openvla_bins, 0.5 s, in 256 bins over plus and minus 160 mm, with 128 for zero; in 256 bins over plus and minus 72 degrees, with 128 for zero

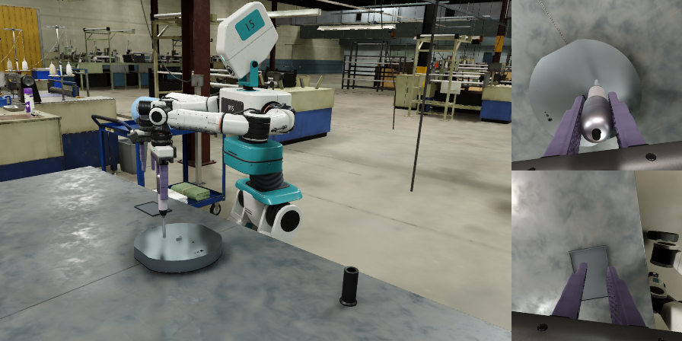R -467 -12 1796, -3 96 27, 89 -10 45, 30. L -306 78 1357, -3 97 25, -42 -24 88, 36. Base. Camera 1409, 3 -96 -27

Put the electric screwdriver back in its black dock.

128 128 128 128 128 128 59 130 97 119 128 128 128 1 128 128 128
